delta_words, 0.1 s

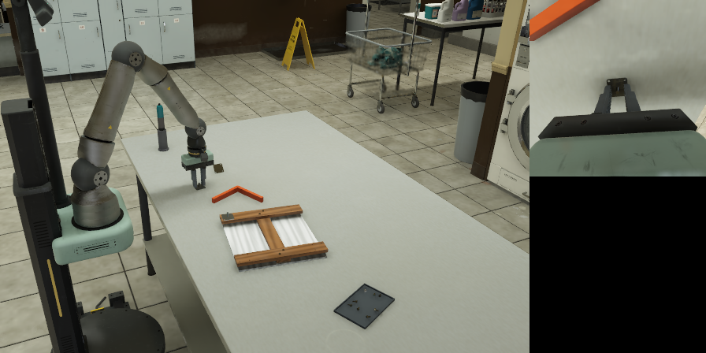R -245 901 1718, 0 100 0, -87 0 -49, 22. Base. Camera 919, 0 45 89, 100 0 0

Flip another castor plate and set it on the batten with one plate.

R right 0 close 22
